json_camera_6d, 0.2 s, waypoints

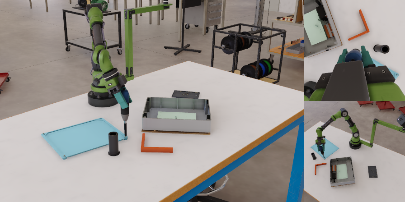R -107 9 1597, 45 86 23, -26 37 -89, 42. Camera 803, 0 -92 -39
{"arm": {"position": [-0.107, 0.009, 1.597], "rotation": [0.854, -0.342, -0.393, -0.260, 0.374, -0.890], "gripper": 0.042}}

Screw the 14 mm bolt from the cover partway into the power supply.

{"arm": {"position": [-0.108, 0.011, 1.598], "rotation": [0.854, -0.342, -0.393, -0.260, 0.374, -0.890], "gripper": 0.001}}
